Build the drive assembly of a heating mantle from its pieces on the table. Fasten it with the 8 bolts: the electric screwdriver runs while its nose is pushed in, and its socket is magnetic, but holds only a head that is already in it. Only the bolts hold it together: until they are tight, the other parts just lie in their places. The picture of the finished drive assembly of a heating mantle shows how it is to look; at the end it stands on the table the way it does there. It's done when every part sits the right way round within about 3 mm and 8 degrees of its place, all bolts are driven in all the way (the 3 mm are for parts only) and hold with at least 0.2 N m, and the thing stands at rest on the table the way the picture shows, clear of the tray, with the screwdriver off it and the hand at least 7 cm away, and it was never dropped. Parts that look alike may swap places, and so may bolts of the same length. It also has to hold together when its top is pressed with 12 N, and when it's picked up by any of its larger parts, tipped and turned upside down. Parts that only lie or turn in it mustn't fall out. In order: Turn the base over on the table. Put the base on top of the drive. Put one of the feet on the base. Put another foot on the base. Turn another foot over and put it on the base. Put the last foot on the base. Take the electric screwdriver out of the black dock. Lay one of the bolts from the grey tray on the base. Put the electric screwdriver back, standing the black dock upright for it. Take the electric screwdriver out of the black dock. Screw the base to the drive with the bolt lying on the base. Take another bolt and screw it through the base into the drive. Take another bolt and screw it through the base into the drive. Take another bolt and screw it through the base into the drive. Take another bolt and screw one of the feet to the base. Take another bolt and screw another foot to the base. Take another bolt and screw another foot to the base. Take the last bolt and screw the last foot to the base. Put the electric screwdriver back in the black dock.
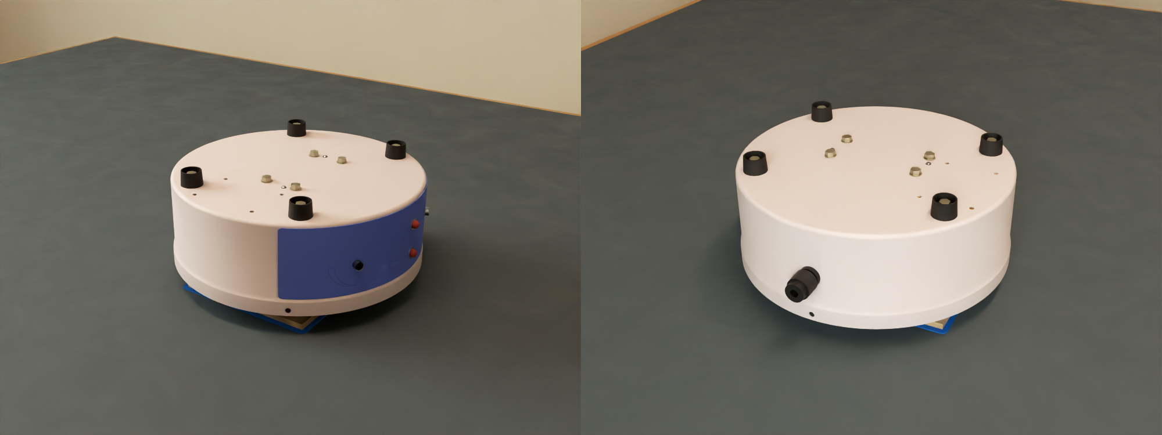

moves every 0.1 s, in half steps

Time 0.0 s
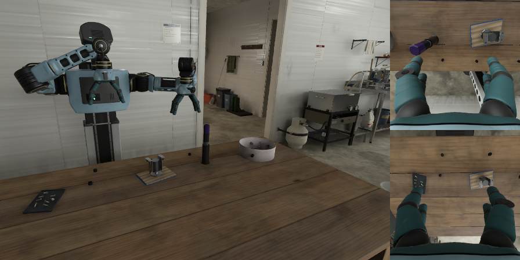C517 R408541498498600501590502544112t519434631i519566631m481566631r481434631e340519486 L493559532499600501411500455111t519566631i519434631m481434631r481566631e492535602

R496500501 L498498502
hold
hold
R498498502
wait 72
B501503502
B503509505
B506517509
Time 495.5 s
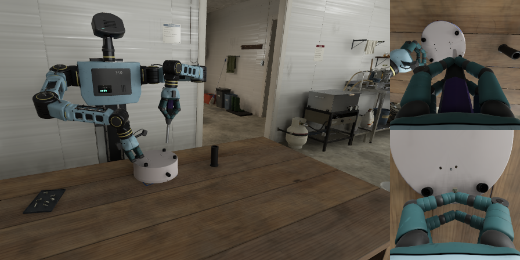C517 R438608489527594521556502417000t519495608i519506608m481505609r481495609e349546488 L473561516490599491589513544000t520506629i519491629m481492629r481508629e508518590

R518482522536494450500 L483490493472496539500r500477487
R519482520535494448500 L485490493472496539500
R519484520535496448500 L487492493472496541500
R519484518532496449500 L487494495472498539500
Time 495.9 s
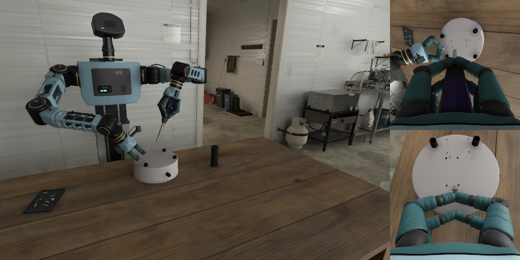C517 R442605493552575541559502420000t519495608i519506608m481505609r481495609e341554490 L470560514467591475581541542000t520506629i519491629m481492629r481508629e509521600

R515486515526498460500 L487502493478498530500
R510490510518498471500 L485506491486498520500
R505494507512498482500 L487506493
R499496504506500491500 L493502497497500504500
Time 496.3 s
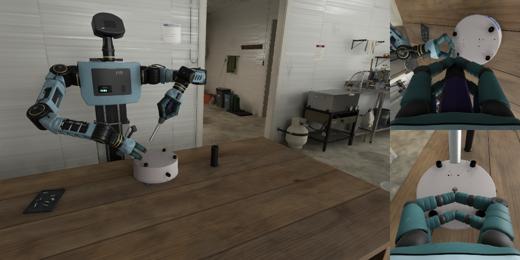C517 R445603495564559550561501421000t519495608i519505608m481505609r481495609e339560494 L468561513455582465574556538000t520506629i519491629m481492629r481508629e509523605

R497498504
hold
hold
Ri500486486
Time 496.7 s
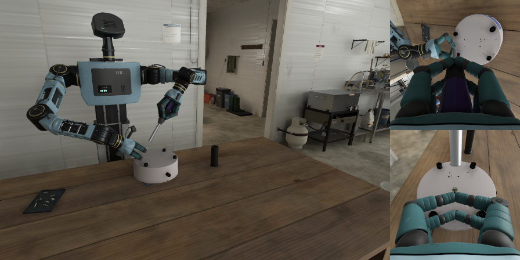C517 R445603496565556551561501421000t519495608i519505608m481505609r481495609e338560494 L467561512455582465573557537000t520506629i519491629m481492629r481508629e509523605

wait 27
Ri500485486
hold
hold
hold
hold
hold
hold
Rt500509493 L496500501
L490508498
L486516497
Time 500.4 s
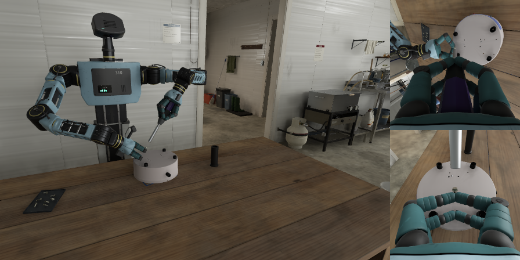C517 R445603496565556551561501421000t519495608i519505608m481505609r481495609e338560494 L467562512455582465573557537000t520506629i519491629m481492629r481508629e509523605

L485518495
L487516495
L490508498
L494502501
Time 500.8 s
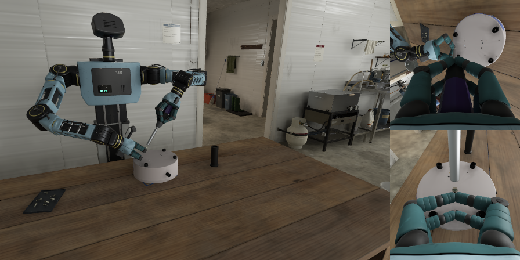C517 R445603496565556551561501421000t519495608i519505608m481505609r481495609e338560494 L465565511454582465573557537000t520506629i519491629m481493629r481508629e509524604

hold
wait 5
L496498501
L494502499
L493508497
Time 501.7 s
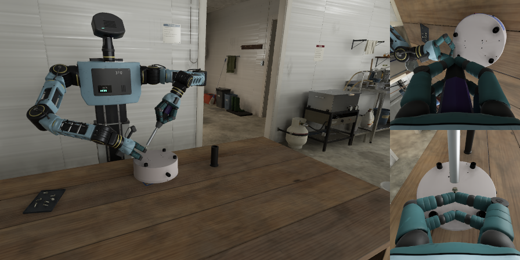C517 R445603496565556551561501421000t519495608i519505608m481505609r481495609e338560494 L465566511455582465573557537000t520506629i519491629m481493629r481508629e509524603

L491510496
L491510496498504498500
L492506498491516494500
L496502501484528489500
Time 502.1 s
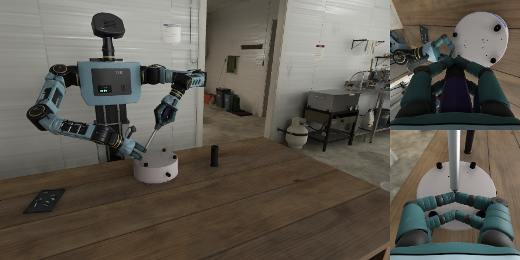C517 R445603496565556551561501421000t519495608i519505608m481505609r481495609e338560494 L464568510454582465576556532000t520506629i519492629m481493629r481508629e509525602

R498496502 L495500503478534486500
L493498503479536484500
L494496501479538484500
L494496499479538482500
